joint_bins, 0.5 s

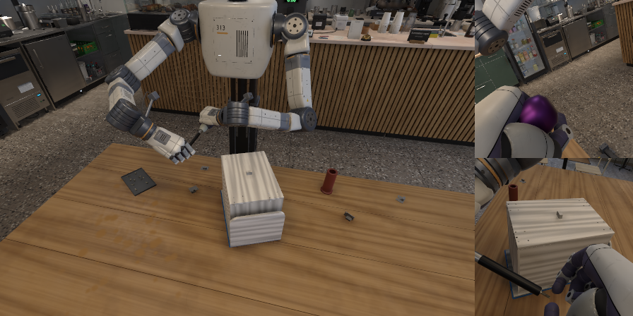R joints 57 32 -59 78 102 -78 -31, 523 -80 230, -42 12 -90, 27 96 0, 4, tips 18 34 106, 19 60 108, 7 44 72, -10 39 65, -21 39 59. L joints 27 14 -40 103 90 -92 -41, 326 -44 234, -44 -22 -87, 25 90 -36, 0, tips 36 -63 103, 20 -34 73, 6 -34 72, -9 -31 65, -22 -30 62. Torso joints 796. Base. Camera 1101 232 712, -77 -17 -62, -22 98 0

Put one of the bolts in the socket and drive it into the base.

128 127 128 126 128 128 127 10 128 128 128 128 128 128 128 128 129 128 128 128 128 128 128 123 132 128 139 128 130 134 0 128 128 128 128 128 128 127 128 128 128 128 128 128 128 128 128 128 128 128
